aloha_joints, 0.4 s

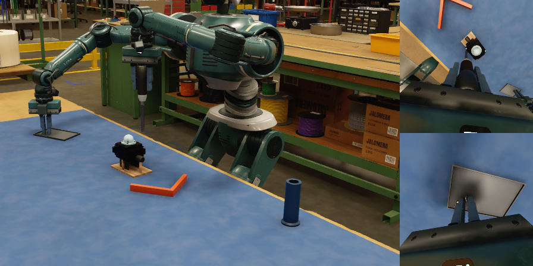R joints 91 51 -123 65 -75 62 138, 522 -430 776, 0 0 -100, -80 60 0, 8. L joints 100 30 -82 104 -79 101 115, 417 87 1033, 0 1 -100, 64 -77 0, 34. Torso joints 355. Base. Camera 1268 1432 1377, -60 -74 -30, -78 62 2
[1.748, 0.520, -1.431, 1.808, -1.371, 1.756, 2.010, 0.31, 1.588, 0.888, -2.144, 1.143, -1.309, 1.076, 2.400, 0.08, 0.355, 0.000, 0.000, 0.000]

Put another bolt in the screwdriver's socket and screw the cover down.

[1.750, 0.520, -1.430, 1.808, -1.370, 1.757, 2.011, 0.00, 1.588, 0.888, -2.144, 1.145, -1.310, 1.076, 2.403, 0.06, 0.355, 0.000, 0.000, 0.000]
